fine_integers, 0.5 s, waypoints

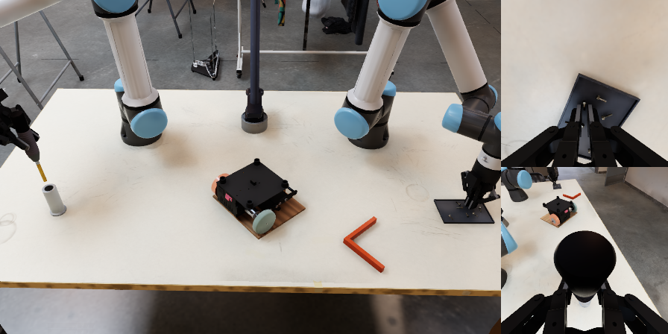R 453 -596 272, 20 76 -62, 97 -26 0, 33. L 416 663 29, 2 -3 -100, 91 41 1, 8. Camera 1334 13 937, -76 -2 -65, -2 100 0
45316,-59621,27166,-19310,-14829,-9242,3292,41635,66282,2863,16957,26062,-181,766

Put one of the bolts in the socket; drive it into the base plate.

45318,-59609,27167,-19304,-14877,-9222,2316,41628,66317,2786,16977,26070,-194,332
